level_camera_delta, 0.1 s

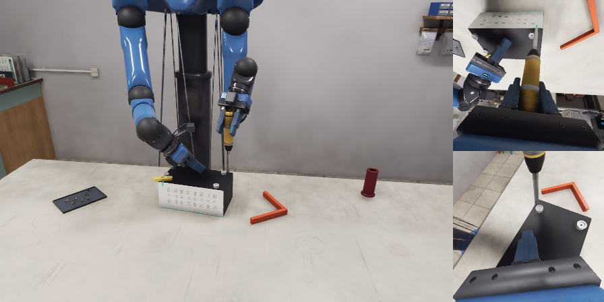R -82 494 1007, 65 71 27, 39 -1 -92, 0. L 4 355 998, -28 77 -57, 90 0 -45, 34. Base. Camera 609, 1 39 92, 100 -1 0

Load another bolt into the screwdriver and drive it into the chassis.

R500506501500500501502 L500489499500500501490 B500500500
